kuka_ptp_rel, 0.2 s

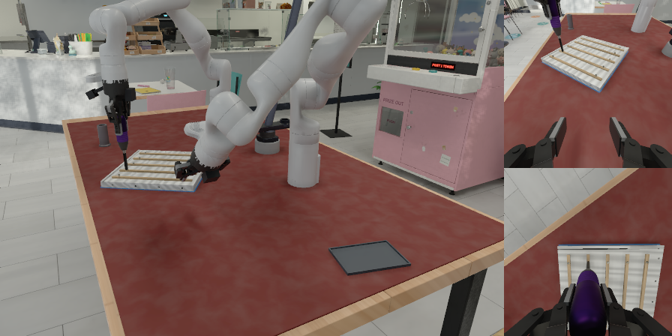R joints 39 47 7 59 -5 74 -67, 554 28 177, 0 0 -100, -56 -83 0, 35. L joints -66 57 -47 101 -7 60 121, 434 380 119, 0 -77 -64, -100 0 0, 60. Camera 730 1251 489, -44 -82 -36, -88 47 0

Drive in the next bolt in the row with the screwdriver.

R: PTP_REL {A1 -0.03, A2 -0.36, A3 0.03, A4 -0.40, A5 0.03, A6 0.75, A7 0.01}
R: GRIP(0.2)
